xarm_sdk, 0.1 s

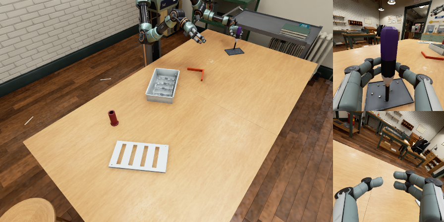R 701 -400 364, 92 -14 -36, 6 -87 49, 20, tips 0 -19 129, 12 18 131, -12 18 131. L 637 293 132, 65 -75 -9, -76 -65 -2, 24, tips 0 21 146, 12 -21 146, -12 -21 146. Base. Camera 1204 -1319 877, -45 53 -72, 77 64 -1
right.set_servo_cartesian([700.9, -399.7, 363.9, 126.4, -52.7, 51.0])
right.set_gripper_position(132)
right.move_thumb(0.0, -19.1, 129.0)
right.move_index(11.5, 17.6, 130.8)
right.move_middle(-11.5, 17.5, 130.8)
left.set_servo_cartesian([636.8, 292.6, 132.4, -170.5, -84.6, -58.7])
left.set_gripper_position(164)
left.move_thumb(0.0, 20.5, 145.7)
left.move_index(11.5, -21.1, 146.3)
left.move_middle(-11.5, -20.6, 145.9)
base.move(0.0, 0.0, 0.0)

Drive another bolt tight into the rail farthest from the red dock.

right.set_servo_cartesian([701.0, -399.7, 363.8, 126.5, -52.8, 50.9])
right.move_thumb(0.0, -18.4, 129.0)
right.move_index(11.5, 17.2, 130.7)
right.move_middle(-11.5, 17.2, 130.8)
left.set_servo_cartesian([637.0, 292.4, 132.5, -170.7, -84.6, -58.6])
left.set_gripper_position(64)
left.move_thumb(0.0, -4.3, 134.8)
left.move_index(11.5, -4.8, 141.1)
left.move_middle(-11.5, -2.5, 138.9)
base.move(0.0, 0.2, 0.0)
